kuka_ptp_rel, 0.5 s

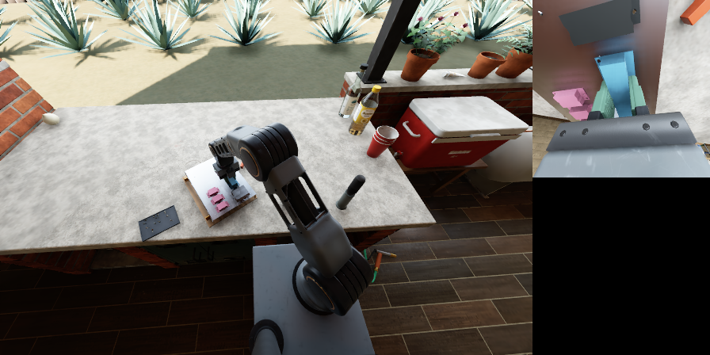R joints -34 47 85 0 47 2, 497 296 62, 0 1 -100, 52 -85 0, 24. Torso joints 458. Base. Head -4 54. Camera 13 162 716, 59 -4 -81, -7 -100 0

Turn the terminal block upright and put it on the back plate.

PTP_REL {A1 -0.02, A2 0.86, A3 -0.21, A4 0.01, A5 -0.65, A6 0.01}
GRIP(0.3)
